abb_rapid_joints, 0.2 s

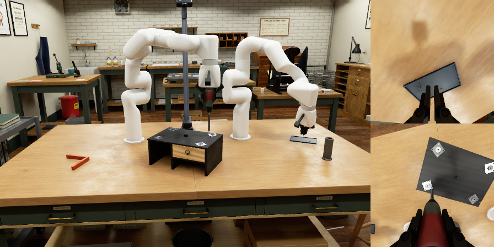R joints 38 13 16 86 -4 83 66, 396 90 327, 1 -1 -100, -21 -98 1, 36. L joints -15 -2 -47 146 -26 42 -94, 193 669 78, -26 7 -96, -77 -62 17, 6. Camera 1756 -84 585, -96 4 -27, 5 100 -1
T_ROB_R: MoveAbsJ [38.0,12.6,16.0,85.5,-4.5,82.5,66.4], vmax, fine, tool0;
T_ROB_R: g_MoveTo 35.6;
T_ROB_L: MoveAbsJ [-14.5,-2.1,-47.4,146.1,-25.9,42.0,-93.7], vmax, fine, tool0;
T_ROB_L: g_MoveTo 6.3;

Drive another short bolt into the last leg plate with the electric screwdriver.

T_ROB_R: MoveAbsJ [38.0,12.6,16.0,85.3,-4.5,82.7,66.4], vmax, fine, tool0;
T_ROB_R: g_MoveTo 0.0;
T_ROB_L: MoveAbsJ [-20.2,-5.2,-51.0,151.0,-37.4,34.0,-87.7], vmax, fine, tool0;
T_ROB_L: g_MoveTo 8.2;
